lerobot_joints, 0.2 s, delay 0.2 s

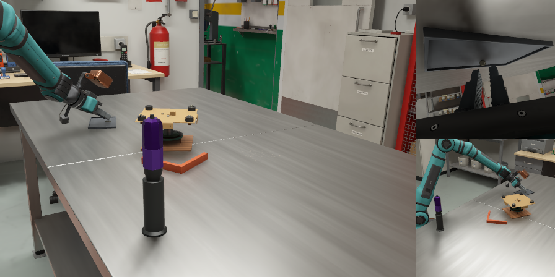R joints -57 19 105 -76 32 99, 620 663 30, 77 27 -58, -32 95 0, 14. Base. Camera 198 -794 398, 49 82 -29, 86 -51 2
{"j1.pos": -57.3, "j2.pos": 18.6, "j3.pos": 105.0, "j4.pos": -76.3, "j5.pos": 31.6, "j6.pos": 98.8, "grip.pos": 12, "forward.pos": 0.0, "left.pos": 0.0, "turn_left.pos": 0.0}

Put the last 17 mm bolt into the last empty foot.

{"j1.pos": -57.3, "j2.pos": 19.1, "j3.pos": 105.2, "j4.pos": -77.2, "j5.pos": 31.8, "j6.pos": 100.2, "grip.pos": 12, "forward.pos": -0.1, "left.pos": -0.2, "turn_left.pos": 0.0}
